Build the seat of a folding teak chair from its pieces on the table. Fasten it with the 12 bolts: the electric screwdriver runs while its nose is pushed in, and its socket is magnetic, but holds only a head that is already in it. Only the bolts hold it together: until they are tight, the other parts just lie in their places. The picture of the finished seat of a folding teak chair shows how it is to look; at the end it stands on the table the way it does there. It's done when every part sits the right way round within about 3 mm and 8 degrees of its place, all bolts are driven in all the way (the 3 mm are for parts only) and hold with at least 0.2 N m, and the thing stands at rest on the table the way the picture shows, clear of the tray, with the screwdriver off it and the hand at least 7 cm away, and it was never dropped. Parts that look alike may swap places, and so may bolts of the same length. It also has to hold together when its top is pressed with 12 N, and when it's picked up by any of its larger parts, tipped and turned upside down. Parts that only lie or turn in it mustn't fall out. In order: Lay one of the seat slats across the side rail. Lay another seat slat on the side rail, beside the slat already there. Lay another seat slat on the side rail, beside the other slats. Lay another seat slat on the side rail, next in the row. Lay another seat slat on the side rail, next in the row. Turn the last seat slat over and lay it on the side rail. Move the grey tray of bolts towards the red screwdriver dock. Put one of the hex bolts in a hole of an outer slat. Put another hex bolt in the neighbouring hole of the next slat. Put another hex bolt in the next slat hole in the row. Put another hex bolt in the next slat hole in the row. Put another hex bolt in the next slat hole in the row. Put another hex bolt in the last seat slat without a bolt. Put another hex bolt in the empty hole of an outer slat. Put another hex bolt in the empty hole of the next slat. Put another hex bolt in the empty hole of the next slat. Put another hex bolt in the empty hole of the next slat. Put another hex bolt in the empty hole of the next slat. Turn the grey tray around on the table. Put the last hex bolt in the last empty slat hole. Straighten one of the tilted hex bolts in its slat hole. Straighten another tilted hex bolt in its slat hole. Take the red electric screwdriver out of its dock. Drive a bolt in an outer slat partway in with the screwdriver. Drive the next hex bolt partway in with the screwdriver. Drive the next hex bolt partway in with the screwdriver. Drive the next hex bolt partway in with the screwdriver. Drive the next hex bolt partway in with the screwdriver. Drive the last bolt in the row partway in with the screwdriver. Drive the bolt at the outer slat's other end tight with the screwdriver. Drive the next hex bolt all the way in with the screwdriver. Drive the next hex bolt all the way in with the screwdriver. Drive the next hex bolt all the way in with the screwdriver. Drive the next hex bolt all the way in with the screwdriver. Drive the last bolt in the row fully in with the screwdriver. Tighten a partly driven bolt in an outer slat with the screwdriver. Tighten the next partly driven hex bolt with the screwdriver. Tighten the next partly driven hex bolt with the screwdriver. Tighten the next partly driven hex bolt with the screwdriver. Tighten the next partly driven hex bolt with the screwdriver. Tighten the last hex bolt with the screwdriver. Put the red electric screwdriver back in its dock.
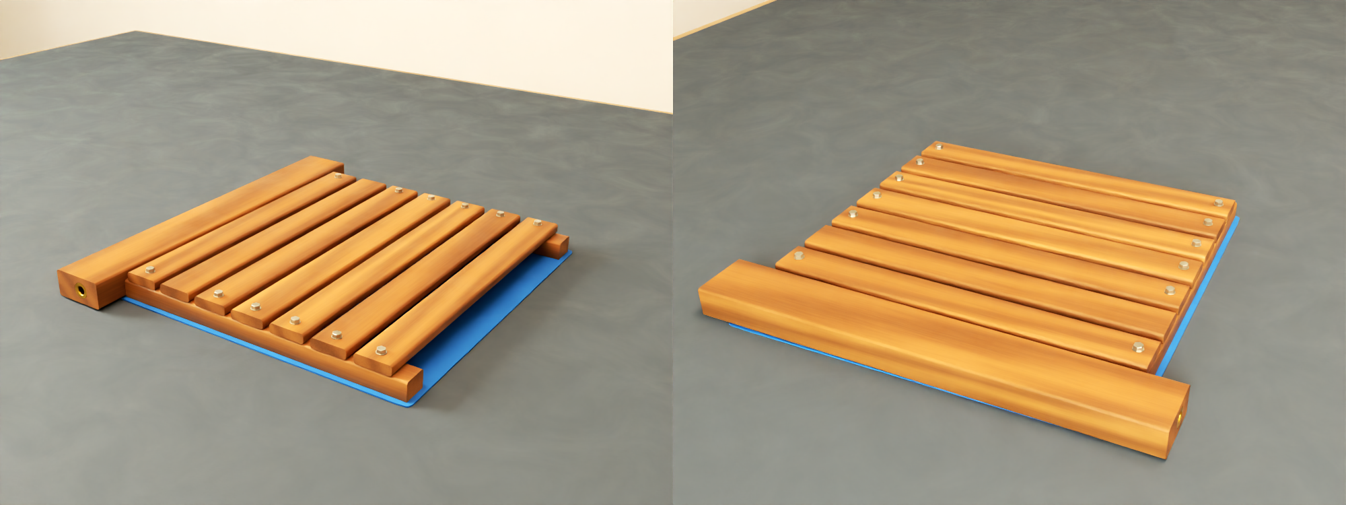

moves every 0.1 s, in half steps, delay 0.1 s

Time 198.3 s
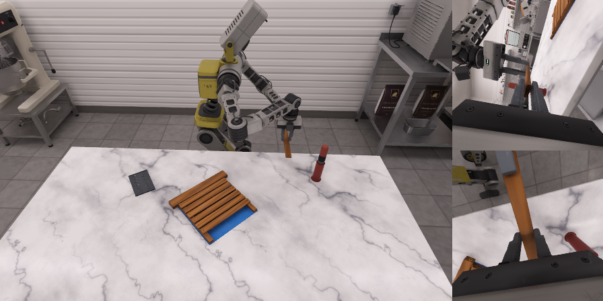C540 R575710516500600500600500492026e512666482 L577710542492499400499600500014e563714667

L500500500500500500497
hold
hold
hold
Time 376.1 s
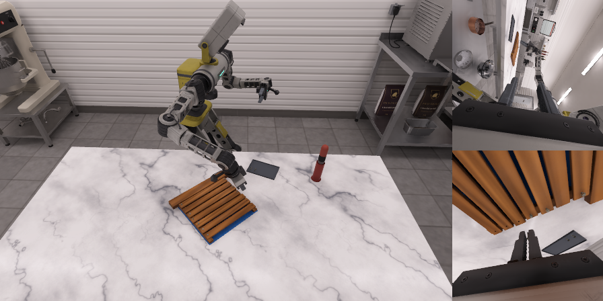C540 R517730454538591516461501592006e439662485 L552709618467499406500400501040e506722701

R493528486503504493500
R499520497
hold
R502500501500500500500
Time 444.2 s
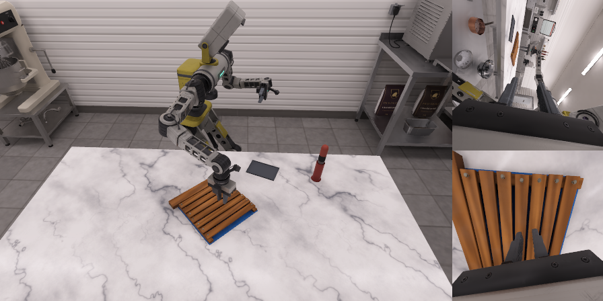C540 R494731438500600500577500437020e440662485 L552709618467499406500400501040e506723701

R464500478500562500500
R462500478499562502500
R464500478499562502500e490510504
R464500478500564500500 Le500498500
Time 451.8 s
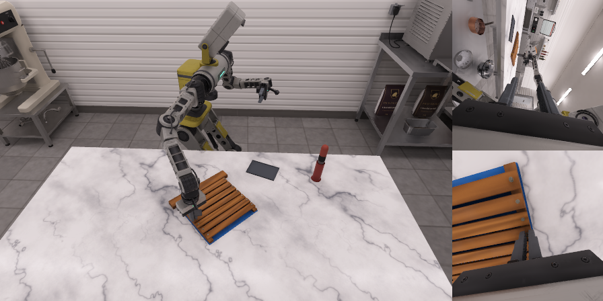C540 R464737421500600500422500438006e438664485 L552709618467499406500400501040e507723701

hold
hold
hold
hold
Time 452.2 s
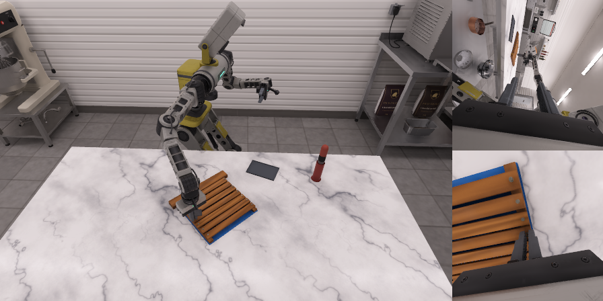C540 R464737421500600500422500438006e438664485 L552709618467499406500400501040e507723701

hold
hold
hold
hold
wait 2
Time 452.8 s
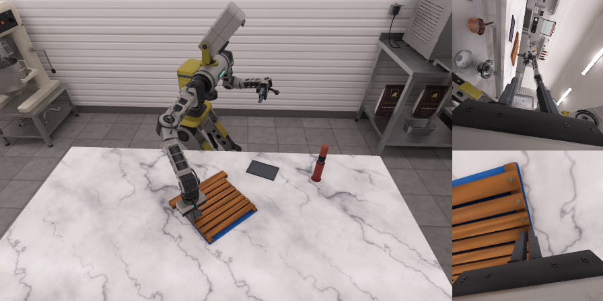C540 R464737421500600500422500438006e438664485 L552709618467499406500400501040e507723701

hold
hold
hold
hold
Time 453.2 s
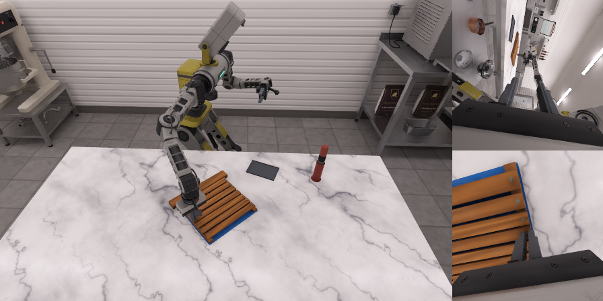C540 R464737421500600500422500438006e438664485 L552709618467499406500400501040e507723701

hold
hold
hold
hold
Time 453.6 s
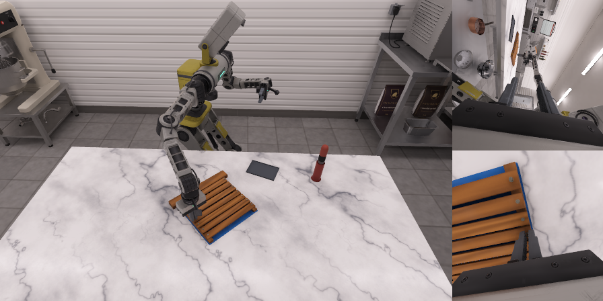C540 R464737421500600500422500438006e438664485 L552709618467499406500400501040e507723701

hold
hold
hold
hold
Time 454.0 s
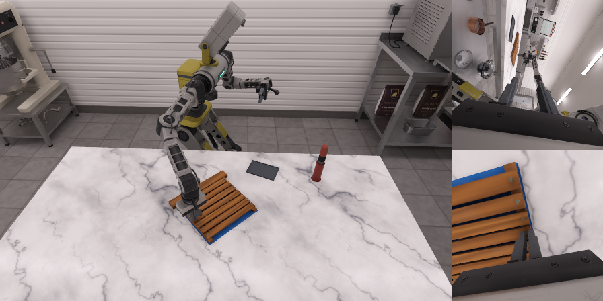C540 R464737421500600500422500438006e438664485 L552709618467499406500400501040e507723701

hold
hold
hold
hold
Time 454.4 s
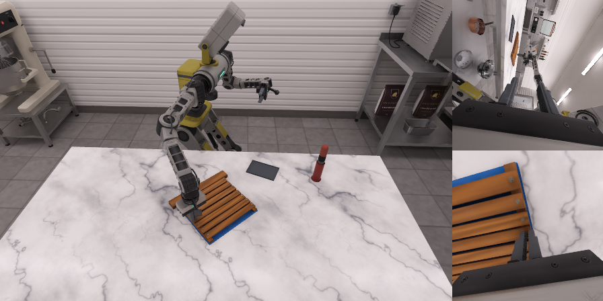C540 R464737421500600500422500438006e438664485 L552709618467499406500400501040e507723701

hold
R501502503
R501504503
R499504502
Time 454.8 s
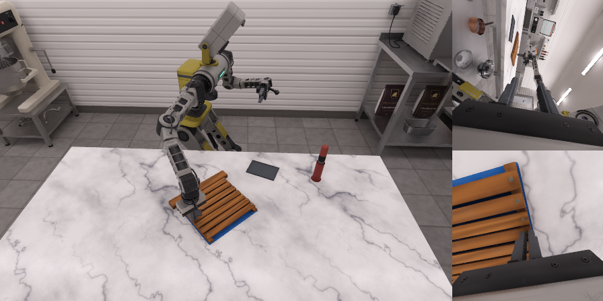C540 R464737421500600500422500438006e438664485 L552709618467499406500400501040e507723701

R499502502500500500514
R499500502500500500507
R498500499500500500496
hold
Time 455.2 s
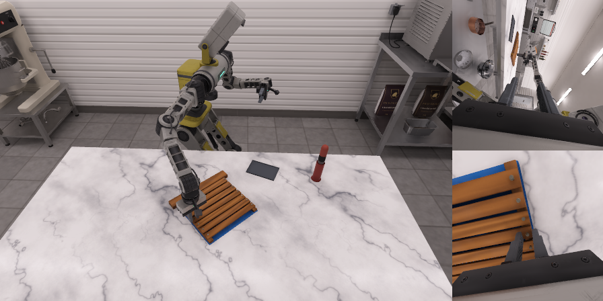C540 R464738421500600500422500438014e437664485 L552709618467499406500400501040e507723701

R500500500
hold
hold
R500494500
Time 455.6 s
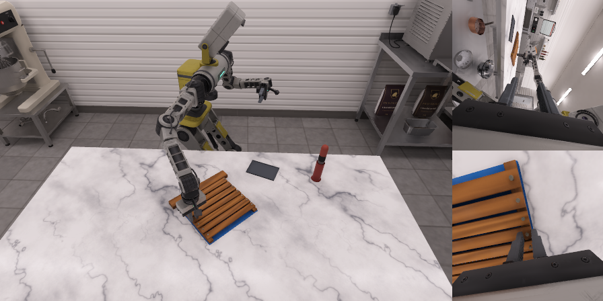C540 R464738421500600500422500438016e438664485 L552709618467499406500400501040e507723701

R500486500
R500482500
R501484498
R500490500
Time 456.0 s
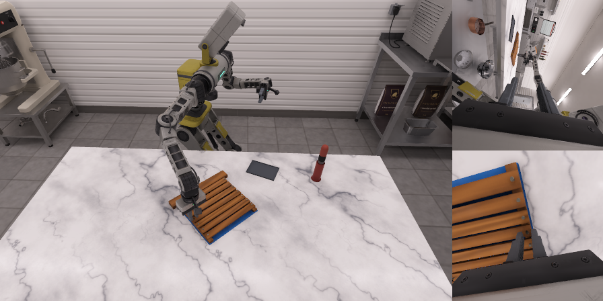C540 R464735421500600500422500438016e437663486 L552709618467499406500400501040e507723701

hold
hold
hold
hold
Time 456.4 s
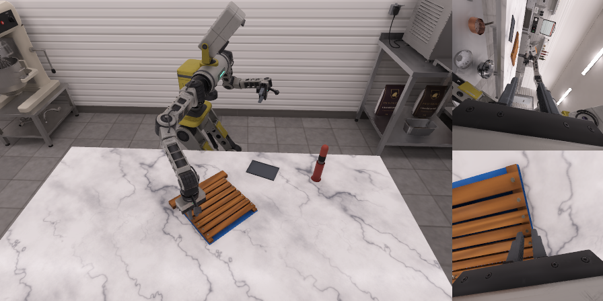C540 R464734421500600500422500438016e436663486 L552709618467499406500400501040e507723701

R500496500 L500496500
R500484500e500484500 L500484500e500484500
R500468500e500466500 L500468500e500466500
R500456500e503452499 L500456500e498452499
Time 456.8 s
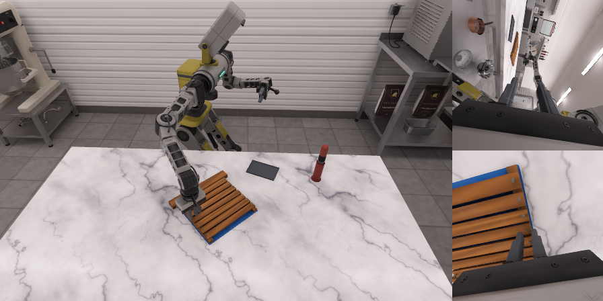C540 R464732421500600500422500438016e436662486 L552708618467499406500400501040e507722702

R500448500e503446499 L500448500e498444499
R500442500e500440500 L500440500e498438499
R500440500e500440500 L500440500e497434497
R500444500e500444500 L500444500e494432493
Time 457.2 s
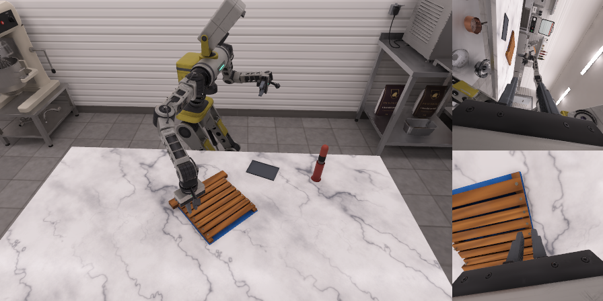C540 R464721421500600500422500438016e436650486 L552696618467499406500400501040e507711702

R500452500e500452500 L500452500e493436491
R500466500e500464500 L500466500e492446488
R500480500 L500482500e492462488
Re500492500
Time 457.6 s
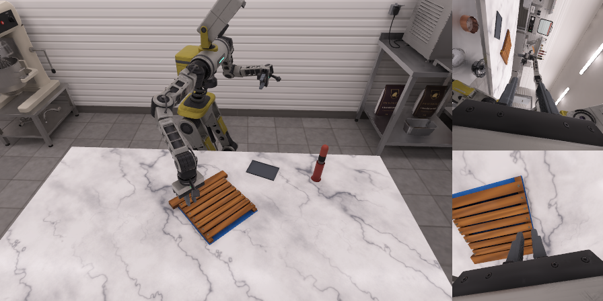C540 R464710421500600500422500438016e436640486 L552685618467499405500400501040e507701703

Le499494497
R500500500e497508501
L500498500e499494497
Re497508501
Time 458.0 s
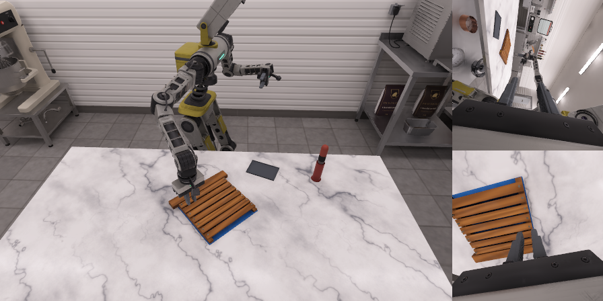C540 R464709421500600500422500438016e437638486 L552685618467499406500400501040e507699702

B504500500
B515500500
B529500500
B537500499
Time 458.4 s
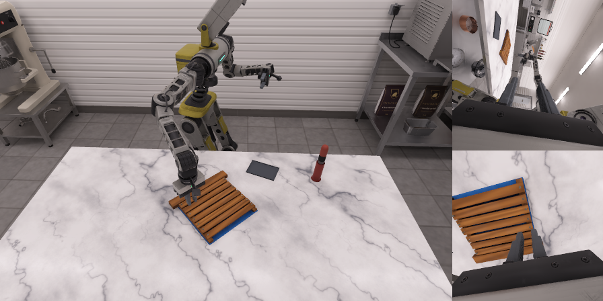C540 R466709420500600500422500438016e439639485 L554684617467499406500400501040e510701701

B533500499
B519500500
hold
hold
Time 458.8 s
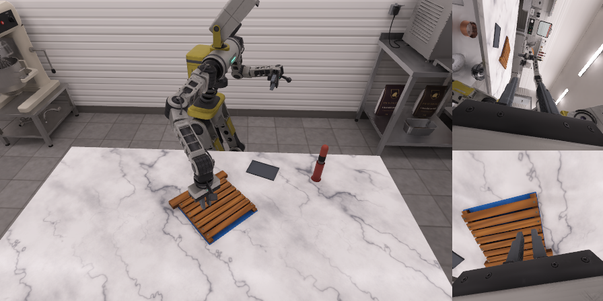C540 R480710416499600500422500438016e451639481 L568685612467499406500400501040e522700697

hold
hold
hold
hold
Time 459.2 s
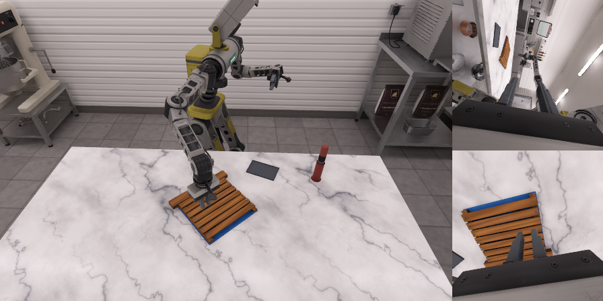C540 R479710416500600500422500438016e451639481 L567685613467499406500400501040e522700697

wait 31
R504500502500500500505
R518498510
R537494520498498499500
R559486529497496497500
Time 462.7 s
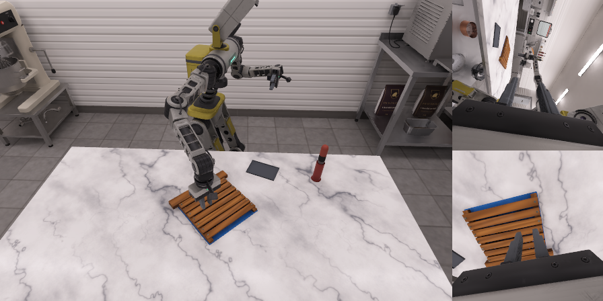C540 R480709417500600500422500438021e451639481 L567685613467499406500400501040e522700697

R574480535497496497503
R582478538499496497500
R585476542499496497503
R586476544497496497500
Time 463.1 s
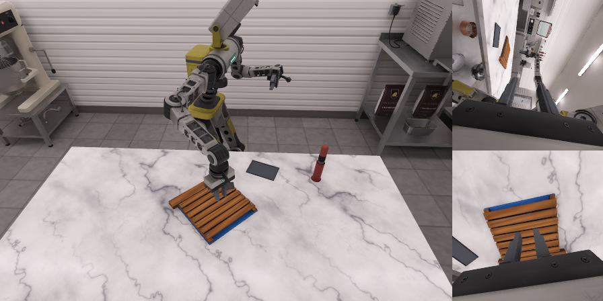C540 R496705424502600498424500436024e450638481 L567685613467499406500400501040e522700697

R587476545497496497504
R590476544497496497500
R591476542499496497503
R587476541499496497500
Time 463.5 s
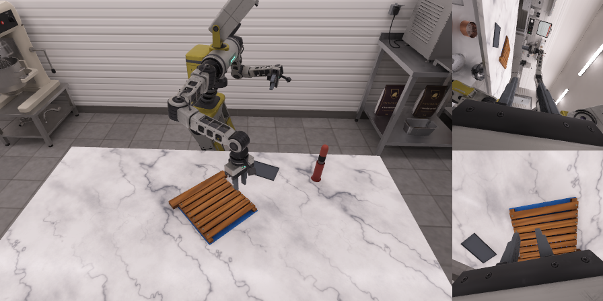C540 R515700434504600496426500433031e455639479 L567685613467499406500400501040e522700697

R586478542497496497503
R586476542497494497500
R587476545497494497504
R589476546497496497500
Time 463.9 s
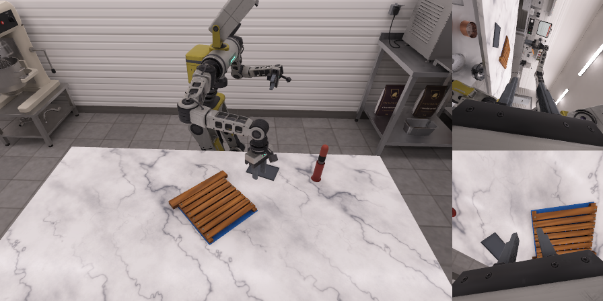C540 R535695443506600494428500431037e466640477 L567685613467499406500400501040e522700697

R589478546499496497503e566494497
R588478543497496497500 Le500500500
R586476544497496497503e568492502
R586476544497496497500
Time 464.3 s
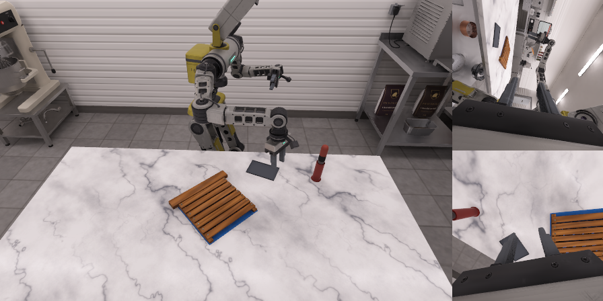C540 R554690453509599492430500428044e480640476 L567685613467499406500400501040e522700697

R589474541497496497504
R589478541497496497500
R588478543497496497503
R586478542497496497500
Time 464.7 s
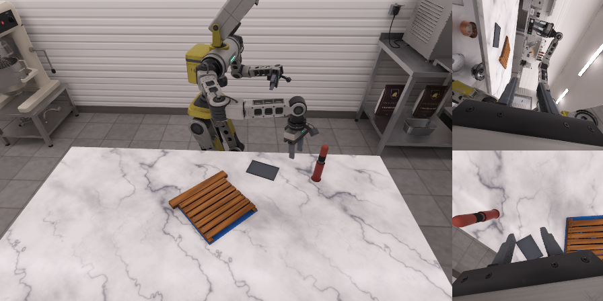C540 R574684462511599490432500426051e497638479 L567685613467499406500400501040e522700697

R587478541497494497503
R586478542497494497500
R585480542497496497504
R581480540495496496500
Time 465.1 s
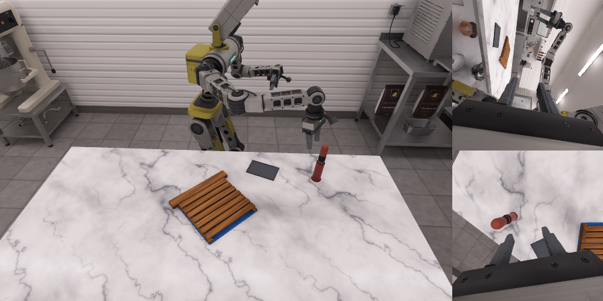C540 R593679472513599489435500424057e515636486 L567685613467499406500400501040e522700697

R573482537
R556484527497498497500
R534488516
R515496506
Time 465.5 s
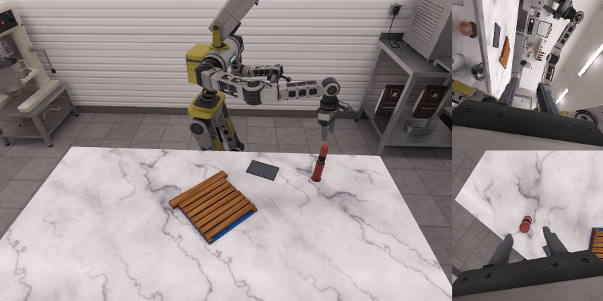C540 R609675480516598487437500422061e530633498 L567685613467499406500400501040e522700697

hold
hold
hold
R500500500500500500503
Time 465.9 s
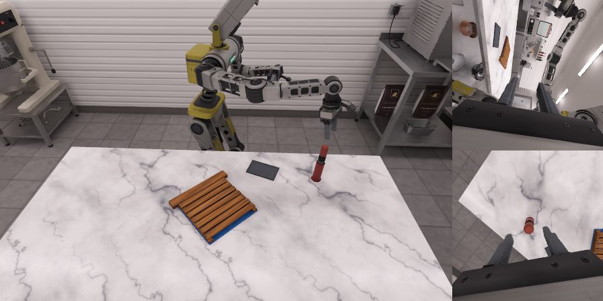C540 R611675480516598487437500422061e532632500 L567685613467499406500400501040e522700697

R500512500
R501532503500498500495
R501550503
R500560500
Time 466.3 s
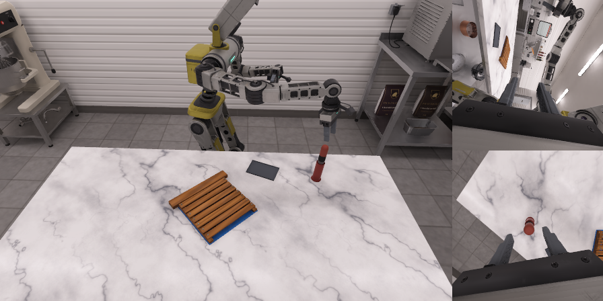C540 R611680481516598487438500422059e532634500 L567685613467499406500400501040e522700697

R500564500
R500564500500500500493
R502564501
R502564501500500500496
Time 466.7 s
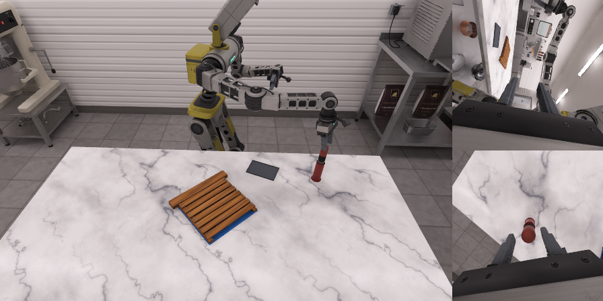C540 R611694481516598487438500422052e531640499 L567685613467499406500400501040e522700697

R500554500
R498540499500500500495
R498530499
R500524500
